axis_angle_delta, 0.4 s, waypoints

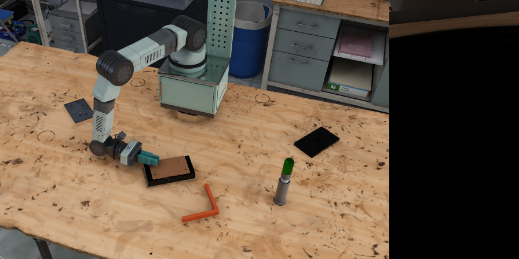R 409 -19 58, 1 100 -6, -100 0 -9, 8. Camera 1398 423 1161, -72 -21 -66, -30 95 3

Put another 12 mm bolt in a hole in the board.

position: 0.1 0.0 -0.2; gripper: 0.0
